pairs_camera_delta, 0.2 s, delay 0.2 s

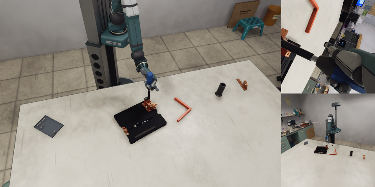R 36 -9 1141, -27 93 -25, 95 23 -20, 0, tips 65 96 79, 21 33 81, 5 27 67. Base. Camera 1047, 0 -65 -76

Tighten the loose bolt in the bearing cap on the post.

position x=+0 y=-14 z=-18 rotation rx=-0.2 ry=-0.1 rz=+0.0 grip=+1 thumb thumb_x=-1 thumb_y=-1 thumb_z=+1 index index_x=+1 index_y=-1 index_z=-10 middle middle_x=+0 middle_y=+5 middle_z=-9 | base forward=+0 left=+0 turn_left=+0.0
